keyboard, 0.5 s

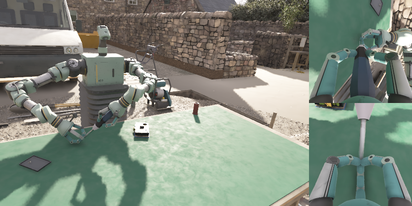R -352 612 991, 80 60 6, -19 35 -92, 0, tips 0 -7 132, 6 5 132, -6 4 131. L -248 503 998, -70 71 -7, -58 -62 -52, 26, tips 0 22 144, 17 -8 144, -19 -11 144. Base. Camera 650, 2 35 94, 100 -7 0

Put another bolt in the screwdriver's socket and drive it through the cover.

R> middle 1 0 0 L> a5 f5 s1 x15
